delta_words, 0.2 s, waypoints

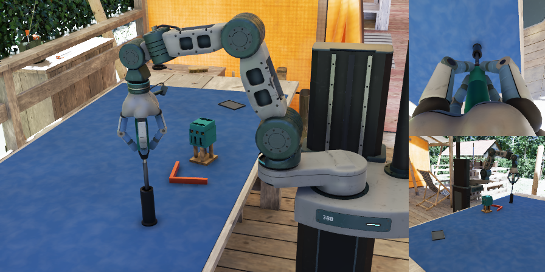R -187 570 1264, 0 100 0, 13 0 -99, 28, tips 0 -20 156, 22 0 156, 0 27 157, -24 0 157. Base. Camera 823, -1 40 92, 100 3 0

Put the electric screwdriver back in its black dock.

R down 5 ccw 1 close 15t500525485i460500472m500459472r540500472 B501500500
